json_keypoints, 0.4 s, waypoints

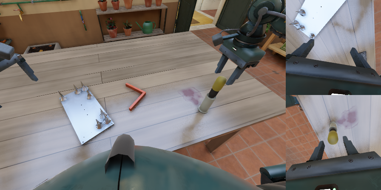R 419 -348 213, 0 0 -100, 100 9 0, 56. L 419 340 232, 0 0 -100, -89 45 0, 110. Base. Camera 107 -10 507, 66 -8 -75, -13 -99 0
{"right": {"points": [419.2, -348.0, 333.4, 381.6, -351.6, 213.3, 457.3, -344.9, 213.5]}, "left": {"points": [418.8, 340.4, 351.8, 361.2, 369.6, 231.7, 476.9, 311.4, 231.9]}, "base": [0.0, 0.0, 0.000]}

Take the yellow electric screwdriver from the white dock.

{"right": {"points": [418.4, -347.6, 261.5, 380.9, -351.1, 141.4, 456.6, -344.4, 141.7]}, "left": {"points": [418.7, 340.3, 351.7, 361.2, 369.6, 231.6, 476.9, 311.4, 231.9]}, "base": [0.1, -0.2, 0.000]}
